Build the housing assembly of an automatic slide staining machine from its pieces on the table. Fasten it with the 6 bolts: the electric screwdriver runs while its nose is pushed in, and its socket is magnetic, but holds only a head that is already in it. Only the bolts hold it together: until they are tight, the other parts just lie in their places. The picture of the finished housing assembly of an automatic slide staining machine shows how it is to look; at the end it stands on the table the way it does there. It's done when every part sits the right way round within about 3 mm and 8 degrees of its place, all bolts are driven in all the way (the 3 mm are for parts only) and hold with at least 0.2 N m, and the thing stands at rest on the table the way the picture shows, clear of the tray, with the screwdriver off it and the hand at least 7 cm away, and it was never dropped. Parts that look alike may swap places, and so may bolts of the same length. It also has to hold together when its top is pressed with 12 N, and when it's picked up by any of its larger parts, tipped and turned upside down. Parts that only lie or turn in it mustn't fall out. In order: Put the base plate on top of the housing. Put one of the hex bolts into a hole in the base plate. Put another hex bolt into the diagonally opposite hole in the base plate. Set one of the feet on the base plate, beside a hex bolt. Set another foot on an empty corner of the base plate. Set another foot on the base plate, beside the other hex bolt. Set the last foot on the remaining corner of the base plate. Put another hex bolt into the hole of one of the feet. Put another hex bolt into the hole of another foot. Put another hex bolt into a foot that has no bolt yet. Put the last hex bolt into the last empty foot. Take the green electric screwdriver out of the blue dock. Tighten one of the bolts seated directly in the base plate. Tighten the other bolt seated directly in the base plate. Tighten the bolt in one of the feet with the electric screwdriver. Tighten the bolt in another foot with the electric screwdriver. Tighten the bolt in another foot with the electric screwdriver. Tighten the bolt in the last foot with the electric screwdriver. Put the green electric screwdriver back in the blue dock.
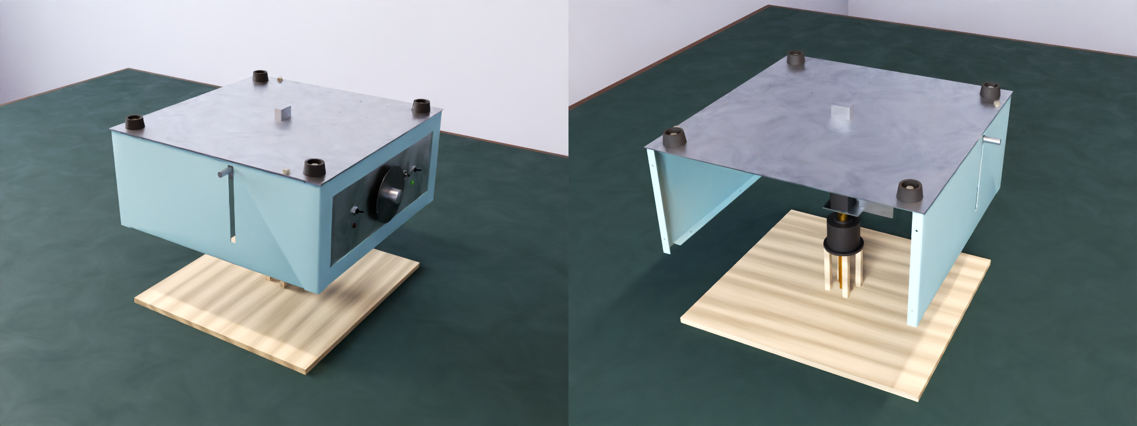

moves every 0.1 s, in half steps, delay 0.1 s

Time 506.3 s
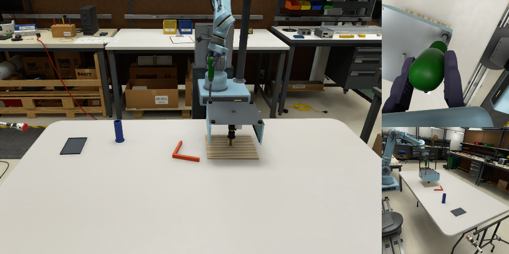C529 R517603591468593481449499586035e539538680

R429496488
R413508486
R406520484
R406530482498500501500
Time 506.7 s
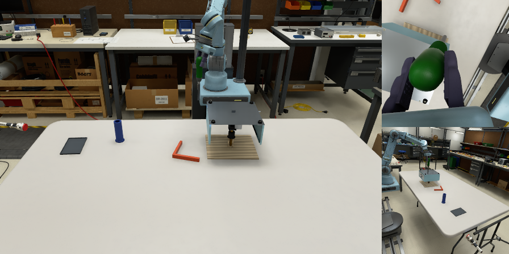C529 R499605588468593481449499586035e534540675

R411538485
R415544485
R417548485
R420550486
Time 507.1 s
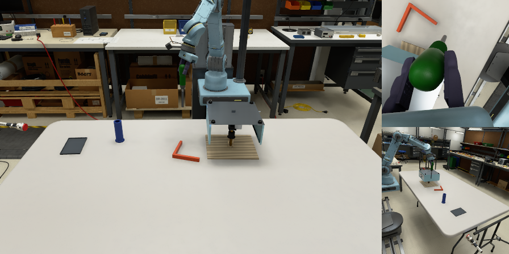C529 R480615584467593481449500586035e526544666

R425546488
R439538491
R456530491
R476516494
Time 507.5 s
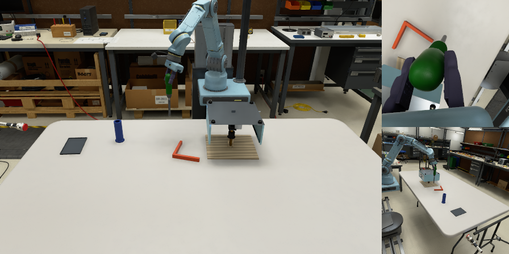C529 R466624582467593481449500586035e518549660

hold
hold
hold
hold
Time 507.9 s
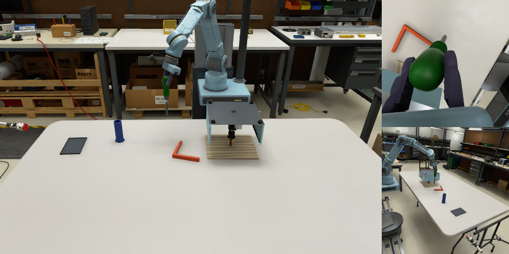C529 R465624582467593481449500586035e517550659

hold
B500494500
B500484500
R496500501499500498500 B500471500
B500459500
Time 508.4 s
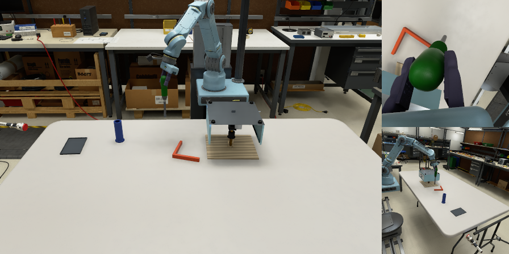C529 R459624581467593481449500586035e511550659

B500451500
B500444500
B500440500
B500438500
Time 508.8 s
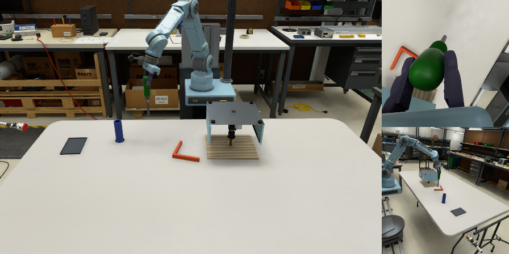C529 R435625581468593481449500586035e487550659

B500441500
B500444500
B499452500
B499460500
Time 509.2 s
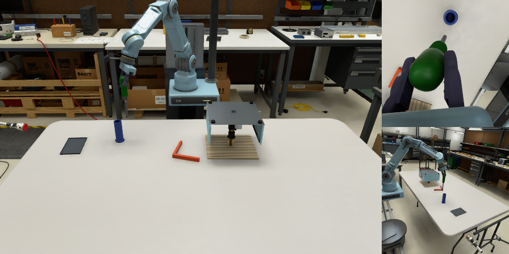C529 R410625580468593481449500586035e462550658

B500471500
B501483500
hold
hold
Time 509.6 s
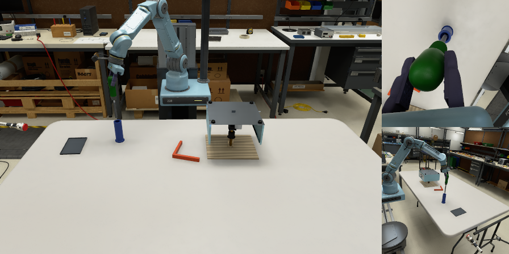C529 R401625580468593481449500586035e453550658

hold
hold
hold
hold
hold
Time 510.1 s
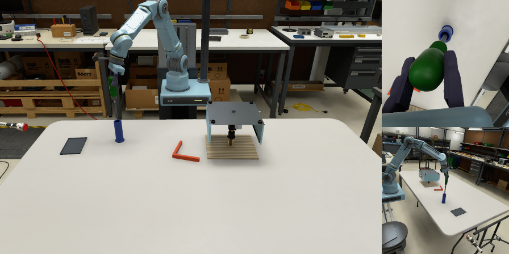C529 R402625580468593481449500586035e454550658

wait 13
R500502500
R502516499
R503532501
R503546501
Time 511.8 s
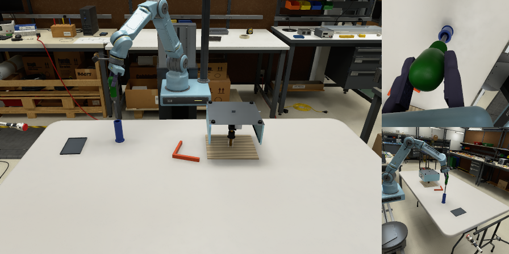C529 R402627580468593481449500586035e453550657

R500554500
R500560500
R501560502
R501560502
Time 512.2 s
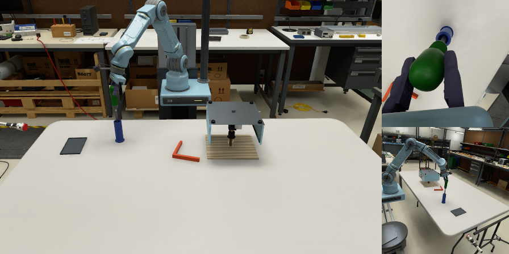C529 R402640580468593481449500586035e452554652

R500556500
R500546500501500502500
R501534502
R502516499500500500500
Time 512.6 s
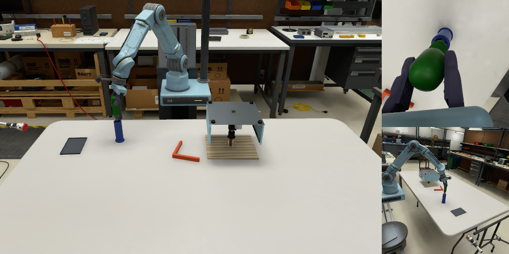C529 R402652580467593481449499586035e451557648

R500504500
hold
hold
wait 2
R500502500
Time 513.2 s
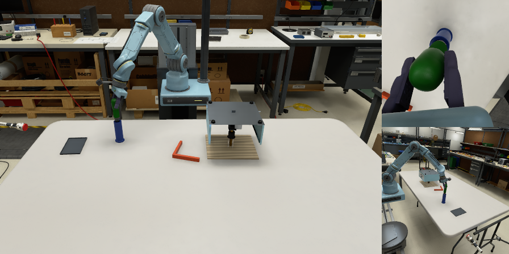C529 R402653580467593481449500586035e450558647

R500506500
R500508500
R503508501
R503508501
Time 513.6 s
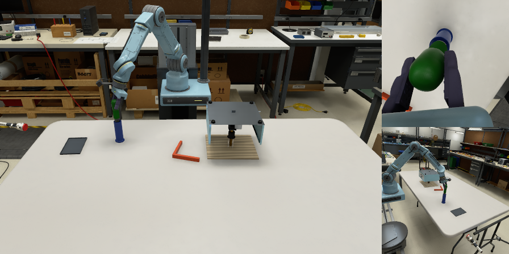C529 R402655580467593481449500586035e450558646

R501506502
R501506502
R501506502
R501506502
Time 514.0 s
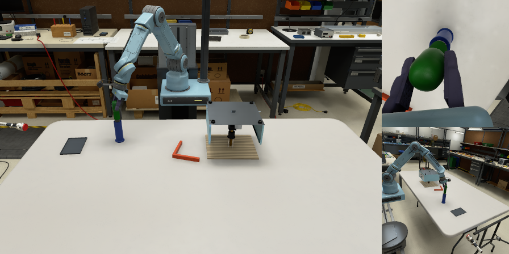C529 R403656580467592480449500586035e450559646

R499496503
hold
hold
hold
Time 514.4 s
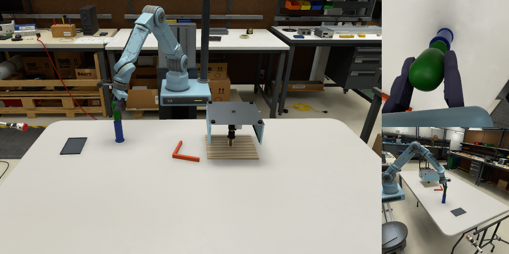C529 R403656580468593480449500586035e450559646

hold
hold
R501498502500500500515
R499500503
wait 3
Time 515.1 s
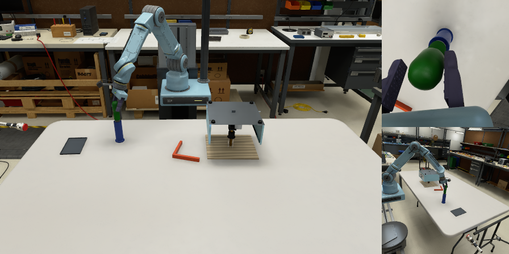C529 R402656580468593480449500586049e450558646

R500494500
R498486501
R499472503
R499456503
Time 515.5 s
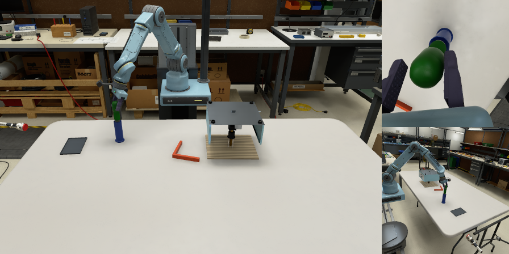C529 R402654580468593480449500586050e450557648

R501444502
R501438502
R500444500
R498456501
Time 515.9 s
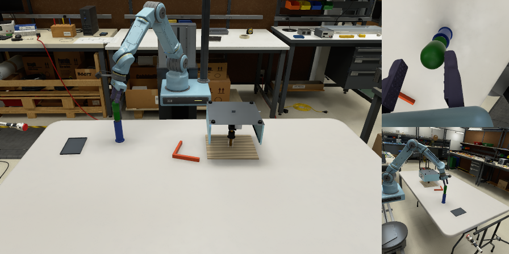C529 R402641581467592480449500586050e452553654

R498474501
R500490500
hold
hold
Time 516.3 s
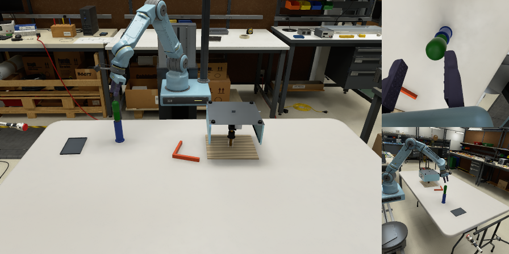C529 R402637581467593480449500586050e452552655

hold
hold
hold
hold
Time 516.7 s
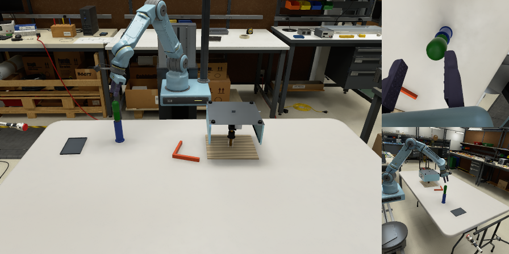C529 R402637581467593480449500586050e452552655

hold
hold
hold
hold
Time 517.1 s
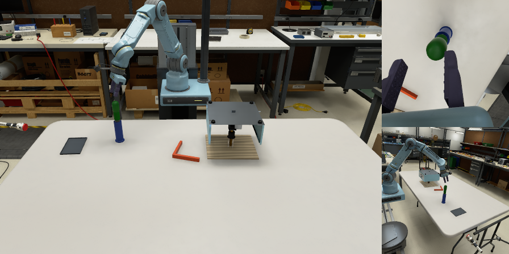C529 R402637581467593480449500586050e452552655

done
